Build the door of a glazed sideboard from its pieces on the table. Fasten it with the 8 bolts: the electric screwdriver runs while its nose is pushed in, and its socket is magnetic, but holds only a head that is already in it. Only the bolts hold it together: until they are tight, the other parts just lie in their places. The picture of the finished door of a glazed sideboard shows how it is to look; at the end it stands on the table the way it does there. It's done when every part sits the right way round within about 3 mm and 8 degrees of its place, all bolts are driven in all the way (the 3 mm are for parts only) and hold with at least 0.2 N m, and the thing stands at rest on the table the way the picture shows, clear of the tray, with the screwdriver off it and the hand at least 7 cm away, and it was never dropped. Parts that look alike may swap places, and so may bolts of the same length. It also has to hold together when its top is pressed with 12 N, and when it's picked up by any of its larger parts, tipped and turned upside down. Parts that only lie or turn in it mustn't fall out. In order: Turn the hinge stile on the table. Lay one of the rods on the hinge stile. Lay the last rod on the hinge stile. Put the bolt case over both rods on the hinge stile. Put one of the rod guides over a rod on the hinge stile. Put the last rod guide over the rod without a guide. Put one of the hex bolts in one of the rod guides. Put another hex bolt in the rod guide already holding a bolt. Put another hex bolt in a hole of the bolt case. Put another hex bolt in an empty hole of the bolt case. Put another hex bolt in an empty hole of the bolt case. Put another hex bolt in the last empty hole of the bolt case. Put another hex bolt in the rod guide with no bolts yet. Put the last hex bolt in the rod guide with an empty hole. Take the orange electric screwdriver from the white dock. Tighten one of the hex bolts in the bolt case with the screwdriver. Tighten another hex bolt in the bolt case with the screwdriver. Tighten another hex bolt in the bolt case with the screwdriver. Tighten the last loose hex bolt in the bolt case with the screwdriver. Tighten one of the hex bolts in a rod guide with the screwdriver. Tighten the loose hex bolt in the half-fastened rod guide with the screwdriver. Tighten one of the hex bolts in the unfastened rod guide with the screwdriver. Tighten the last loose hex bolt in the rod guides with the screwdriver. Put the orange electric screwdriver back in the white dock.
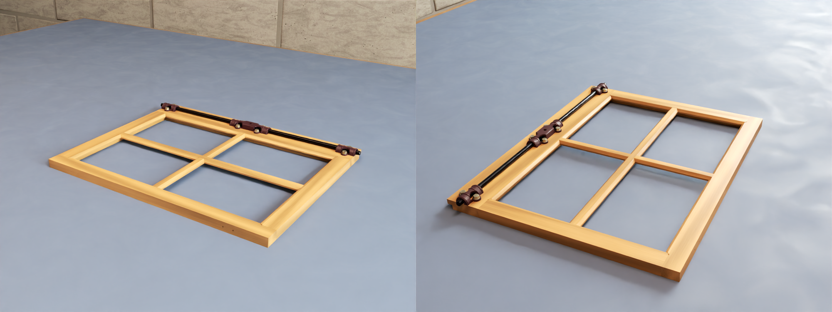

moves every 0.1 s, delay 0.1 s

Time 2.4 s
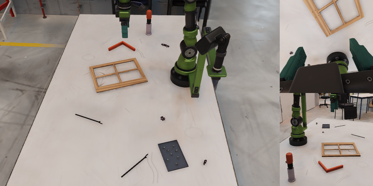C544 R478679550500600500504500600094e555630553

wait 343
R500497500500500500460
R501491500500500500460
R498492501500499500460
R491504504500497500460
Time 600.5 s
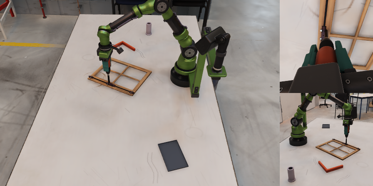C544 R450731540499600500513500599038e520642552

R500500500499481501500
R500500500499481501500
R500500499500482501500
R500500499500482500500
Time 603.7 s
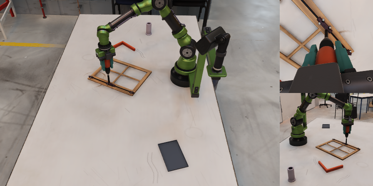C544 R450731541501600499417500444037e518644563

R499500499500481500500
R499500500499481501500
R500500500499481501500
R500500500500481501500
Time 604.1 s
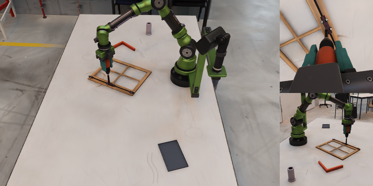C544 R450731541501600499437500422037e518645565

R499500499500481501500
R499500500499482501500
R499500500499482501500
R499500500499481501500
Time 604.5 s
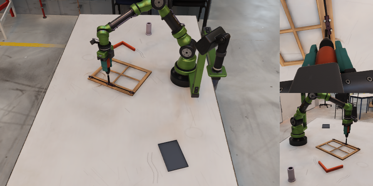C544 R450731541501600499461500408037e518645566

R499500499500481501500
R499500499500486501500
hold
R499500500499499501500
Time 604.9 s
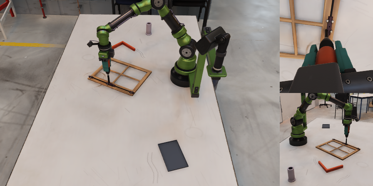C544 R450731540501600500484500401037e517646567

hold
hold
Re503496489
hold
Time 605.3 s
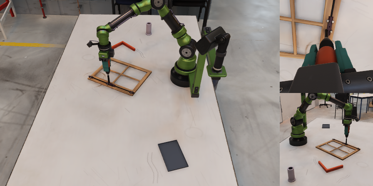C544 R450731541501600500484500401037e517645565

hold
hold
hold
hold
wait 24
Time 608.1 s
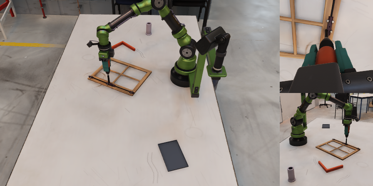C544 R450731540501600500484500401037e518645564

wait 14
R502500500499500503500
R505500501498500507500
R508501501497500509500
R509501502497500510500
R510501502496500511500
